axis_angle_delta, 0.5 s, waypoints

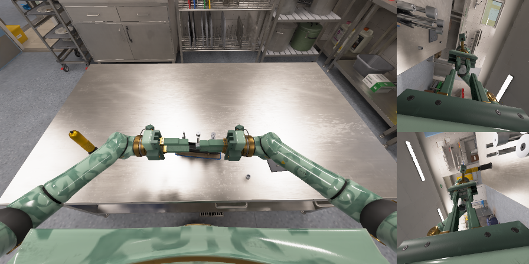R 367 -16 996, 0 100 0, 0 0 -100, 18. L 368 42 996, 0 -100 1, 0 1 100, 33. Base. Head 0 55. Camera 117 0 1431, 57 0 -82, 0 -100 0

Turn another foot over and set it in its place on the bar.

right position: 0.0 0.2 -0.1; rotation: 0.92 -0.38 -0.01 0.1; gripper: 0.0
left position: -0.1 -2.6 -0.1; rotation: 0.01 -0.01 1.00 3.5
base: 0.0 0.0 0.0
